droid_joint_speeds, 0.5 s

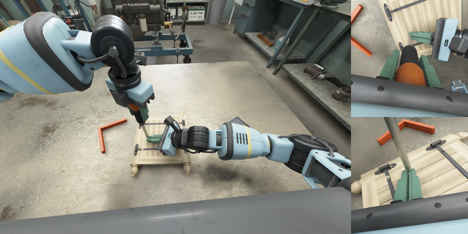R joints 80 30 -82 111 -142 28 18, 456 75 805, 31 83 -46, 94 -34 0, 2. L joints 122 27 -82 106 -85 98 46, 462 86 964, 0 1 -100, -55 -83 0, 37. Torso joints 375. Base. Head -5 52. Camera 200 -7 1269, 61 -5 -79, -9 -100 0

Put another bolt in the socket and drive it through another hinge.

[0.01, 0.00, 0.01, 0.02, 0.00, 0.02, 0.01, 1.00, 0.05, 0.00, -0.03, 0.01, 0.03, -0.03, 0.24, 1.00, -0.006, 0.000, 0.000, 0.000, 0.00, 0.00]
